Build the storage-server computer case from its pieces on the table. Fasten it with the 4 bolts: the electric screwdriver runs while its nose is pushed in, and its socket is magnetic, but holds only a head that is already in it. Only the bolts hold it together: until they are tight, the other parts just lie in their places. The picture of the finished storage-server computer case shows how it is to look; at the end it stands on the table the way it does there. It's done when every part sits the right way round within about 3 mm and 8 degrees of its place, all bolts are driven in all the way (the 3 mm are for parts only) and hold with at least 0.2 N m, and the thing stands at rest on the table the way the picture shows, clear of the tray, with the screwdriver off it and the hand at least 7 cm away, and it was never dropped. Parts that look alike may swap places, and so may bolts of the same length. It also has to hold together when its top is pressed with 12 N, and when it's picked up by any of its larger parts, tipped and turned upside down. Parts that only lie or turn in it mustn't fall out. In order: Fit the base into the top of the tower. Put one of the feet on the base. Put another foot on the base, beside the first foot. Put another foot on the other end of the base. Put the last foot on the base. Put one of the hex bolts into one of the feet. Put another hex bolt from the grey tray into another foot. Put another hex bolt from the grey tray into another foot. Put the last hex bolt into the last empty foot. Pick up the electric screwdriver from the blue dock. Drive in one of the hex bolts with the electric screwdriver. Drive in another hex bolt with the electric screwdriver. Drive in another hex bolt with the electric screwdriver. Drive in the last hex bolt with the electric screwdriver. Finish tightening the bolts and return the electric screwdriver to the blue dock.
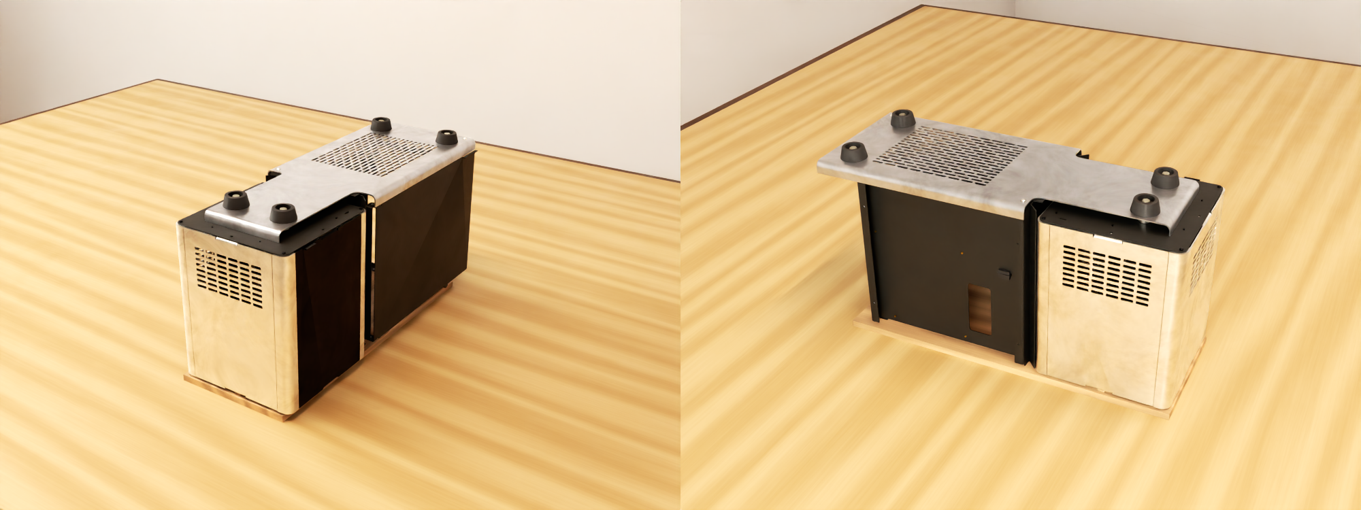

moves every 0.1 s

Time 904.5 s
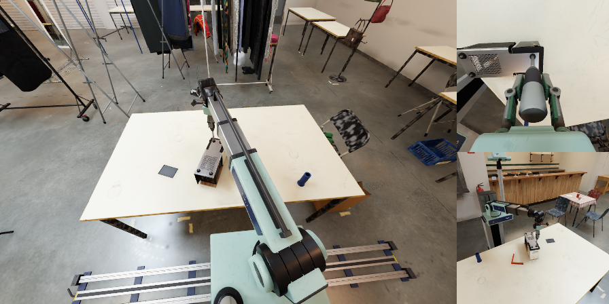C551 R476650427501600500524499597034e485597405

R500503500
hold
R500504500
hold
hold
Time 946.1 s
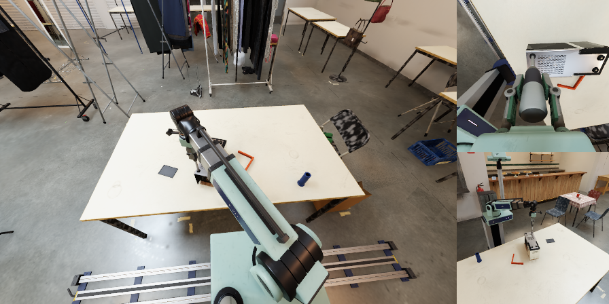C551 R458649369502600499524500597034e472597351

R500503500
hold
R500503500
hold
hold
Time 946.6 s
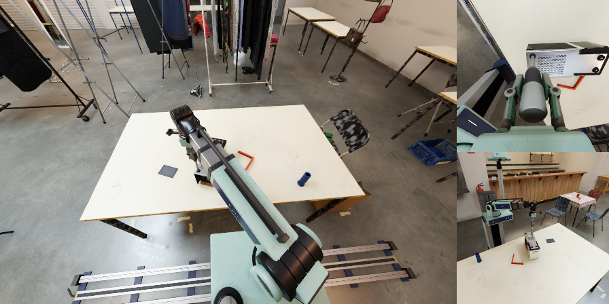C551 R458649369502600499524500597034e472598351

R500504500
hold
R500503500
hold
R500503500
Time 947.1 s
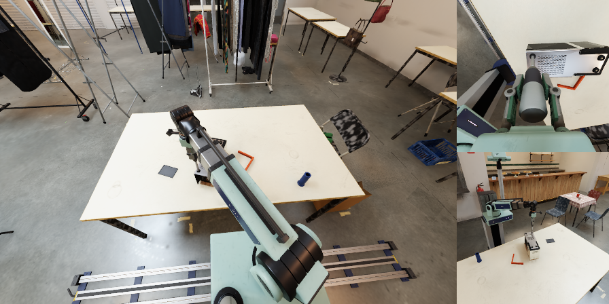C551 R458650369502600499524500597034e472598351

hold
R500504500
hold
hold
R500503500
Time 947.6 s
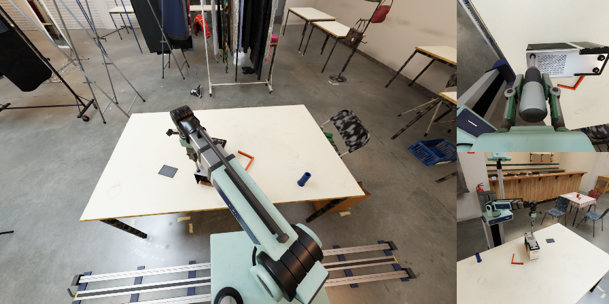C551 R458650369502600499524500597034e472598351

hold
hold
hold
R500504500
hold
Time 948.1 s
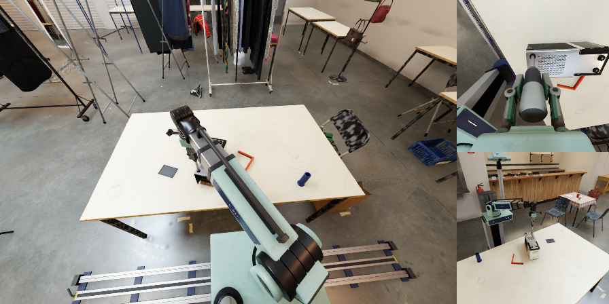C551 R458650369502600499524500597034e472598351

hold
R500503500
hold
hold
hold
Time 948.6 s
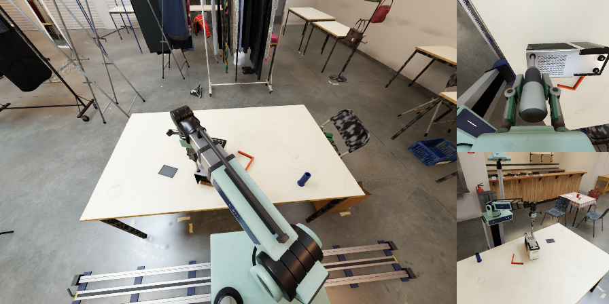C551 R458650369501600499523500597034e472598351

R500504500
hold
hold
R500503500
hold
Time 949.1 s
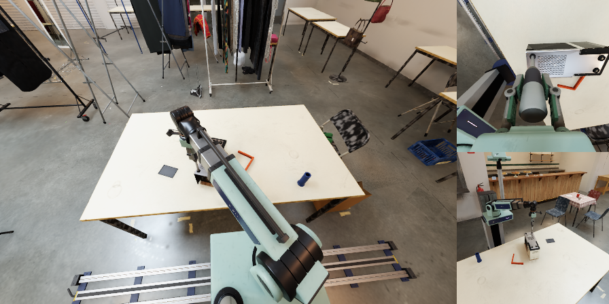C551 R458650369501600499524500597034e472598351

hold
R500504500
hold
hold
R500503500
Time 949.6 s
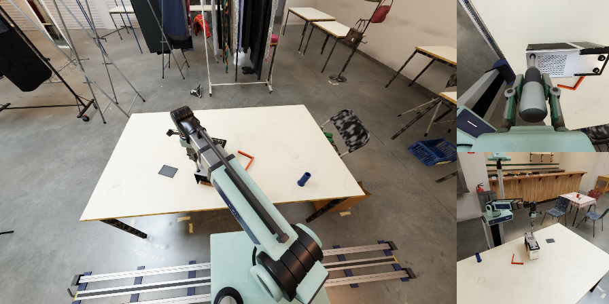C551 R458650369501600499524500597034e472598351

hold
hold
R500504500
hold
hold
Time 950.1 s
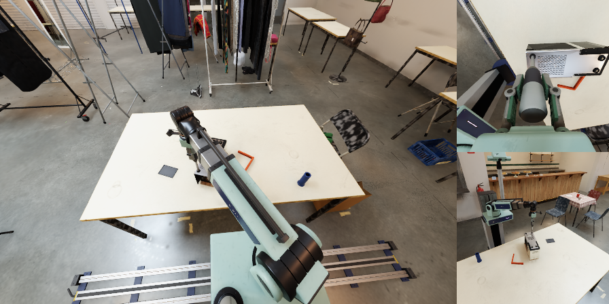C551 R458650369501600499524500597034e472598351

hold
hold
hold
hold
hold
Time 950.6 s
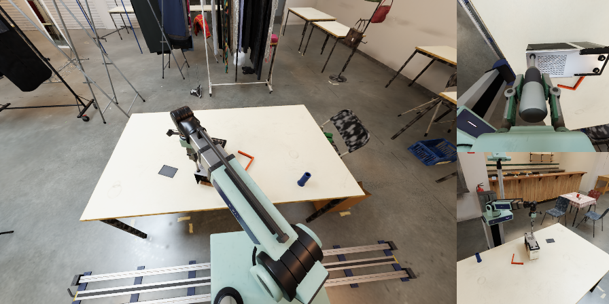C551 R458650369501600499524500597034e472598351

hold
hold
hold
hold
hold
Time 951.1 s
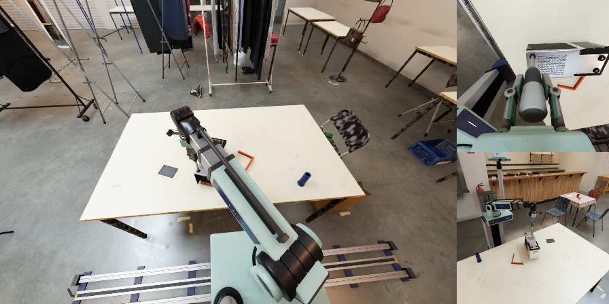C551 R458650369501600499524500597034e472598351

hold
hold
hold
hold
hold
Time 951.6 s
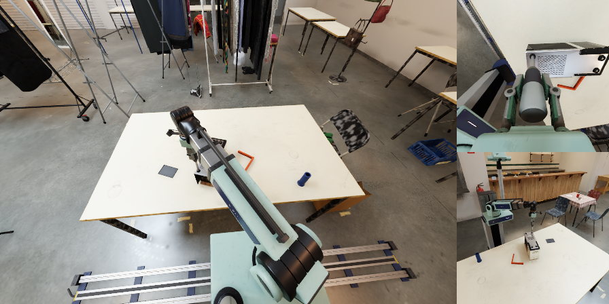C551 R458650369501600499524500597034e472598351

hold
hold
hold
hold
R500503500
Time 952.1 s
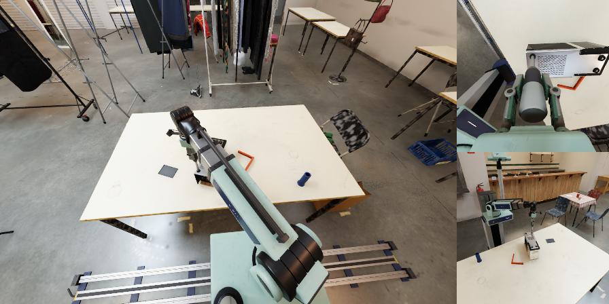C551 R458650369501600499524500597034e472598351

R500501500
R500497500
R500494500
R500491500
R500488499
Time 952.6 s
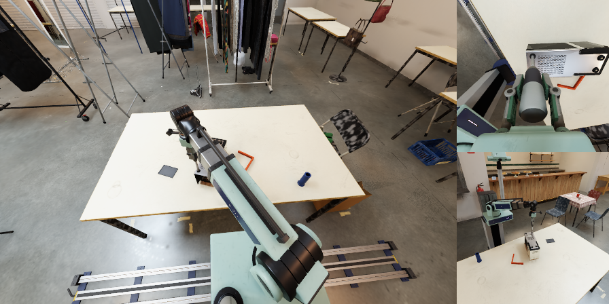C551 R458649369502600499524501597034e473597350

R500485499
R503483498
R508480498
R518479495
R530484491
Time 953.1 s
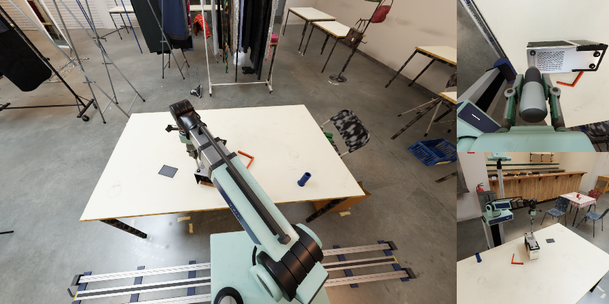C551 R461642368501600499524500597034e474592350

R538492488
R541499487501500501500
R538501489
R531502491
R523501494
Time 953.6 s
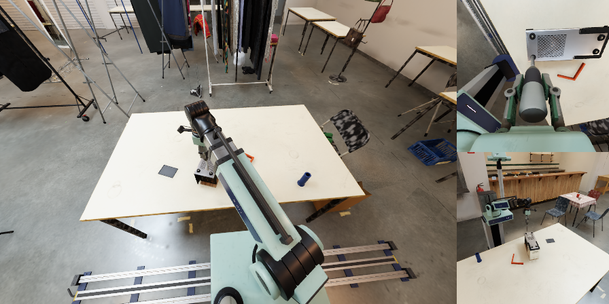C551 R475641364500600500524500597034e488591344

R514501497
R508501499
hold
hold
hold
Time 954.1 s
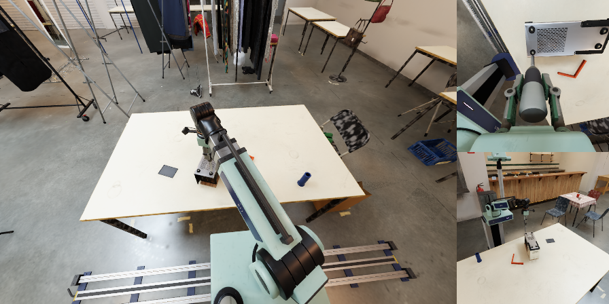C551 R479642363500600500524500597034e491592343

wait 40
R499500500
R498503500
R495507500
R493512501
R493513502
R495511502
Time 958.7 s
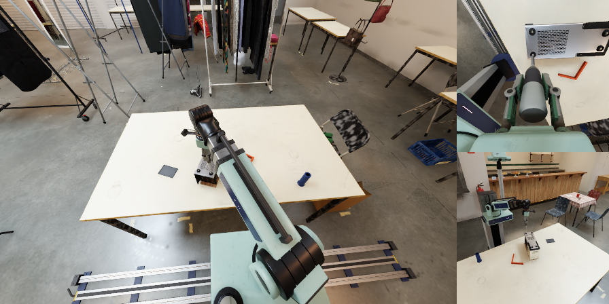C551 R477645364501600500524500597034e490594344

R497507502
hold
hold
hold
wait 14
R502499500499500500500
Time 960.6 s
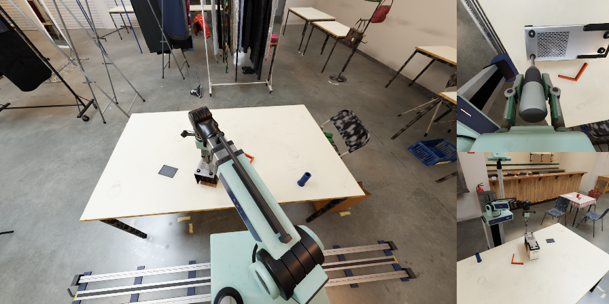C551 R476647364500600500524500597034e489596344

R503499501
hold
hold
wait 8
R500500500
R500501500
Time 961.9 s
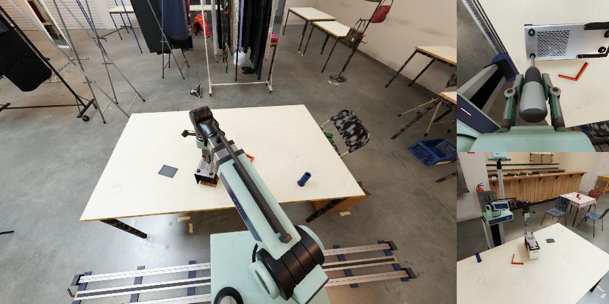C551 R477647364500600499524500597034e490596345

R500503500
hold
hold
R500499500
hold
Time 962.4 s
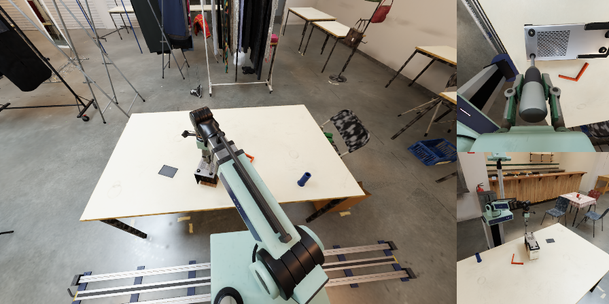C551 R477648364500600499524501597034e490597345

hold
hold
hold
hold
hold
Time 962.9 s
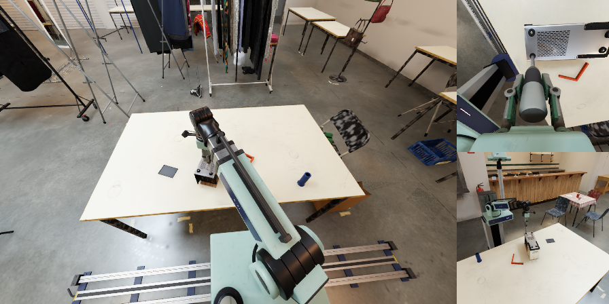C551 R477648364500600499524500597034e490597345

hold
hold
R501499500
R502500499500500501500
R503500499
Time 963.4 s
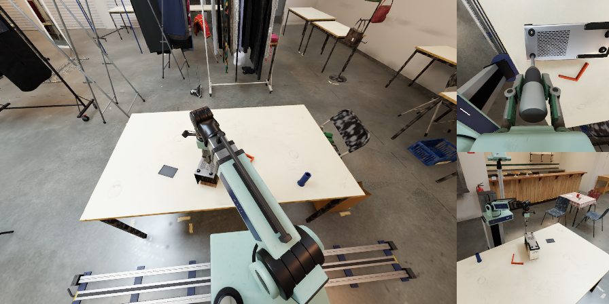C551 R477648364500600499524501597034e490597345

hold
hold
hold
hold
hold
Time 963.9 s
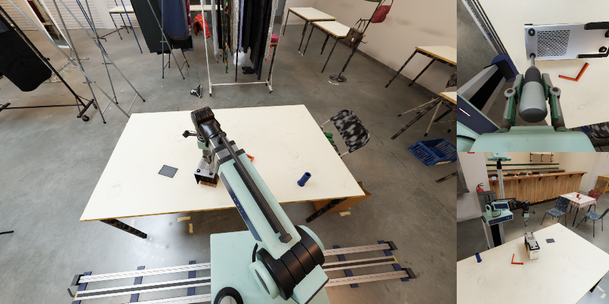C551 R478648364499600500524501597034e491597344

hold
hold
hold
hold
R500501500
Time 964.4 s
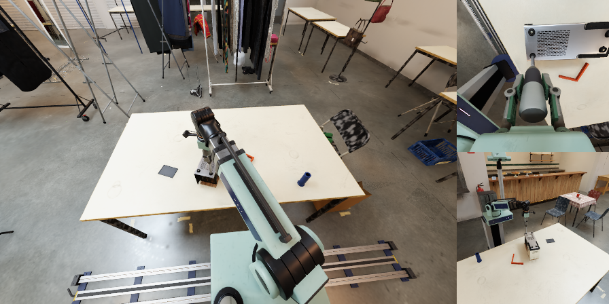C551 R478648364499600500524501597034e491597344

R500502500
hold
R500503499
hold
hold
